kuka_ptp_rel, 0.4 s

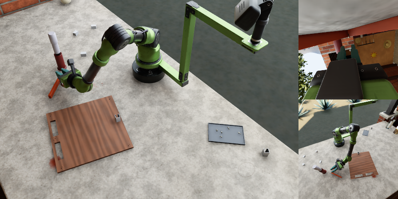R joints -31 54 -35 118 -90 57 -35, 381 -205 60, 12 -95 -28, 99 12 1, 20. Camera 659 857 970, -41 -54 -74, -79 61 0

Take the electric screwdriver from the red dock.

PTP_REL {A1 3.49, A2 -20.87, A3 -1.48, A4 11.45, A5 4.70, A6 -7.51, A7 -2.85}
GRIP(62.2)
